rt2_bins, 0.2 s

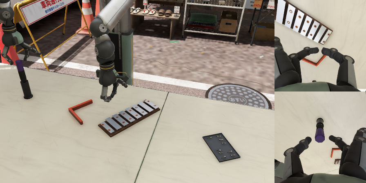R 567 -261 224, 1 1 -100, -86 51 0, 50, tips 0 -35 145, 23 99 132, 0 33 147, -23 102 130. L 659 270 161, 0 6 -100, 99 -12 0, 6, tips 0 12 129, 23 -102 129, 0 -11 131, -23 -101 131. Base. Camera 1500 641 808, -80 -24 -56, -29 96 1

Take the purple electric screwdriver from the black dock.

0 128 129 101 128 128 129 147 128 128 128 128 128 128 128 128 128 128 128 128 128 128 128 128 128 128 243 128 128 128 128 128 128 128 128 128 128 128 128 128 128 128
